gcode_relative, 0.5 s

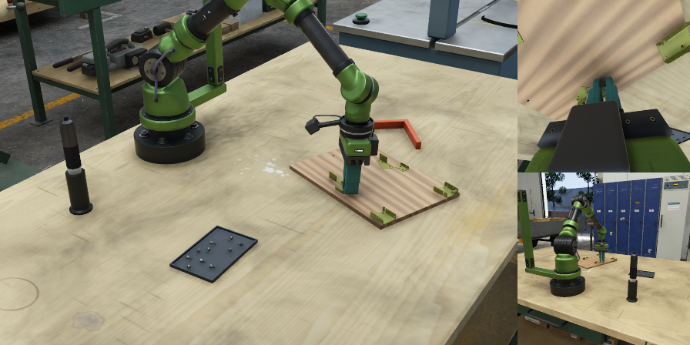R 468 51 783, -3 -2 -100, 63 -78 0, 11. Camera 1064 -1059 1503, -53 70 -48, 80 59 -2

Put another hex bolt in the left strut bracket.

G91 G1 X0.4 Y-0.6 Z8.5
